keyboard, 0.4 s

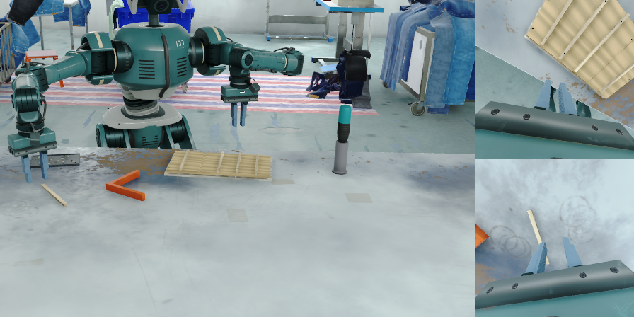R -510 631 1508, 3 100 2, -79 4 -61, 33. L 20 591 1910, 0 100 0, -94 0 -35, 16. Base. Camera 705, 1 35 94, 100 -3 0

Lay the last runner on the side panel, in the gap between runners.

R> a8 f18 s9 k1 j1 x3
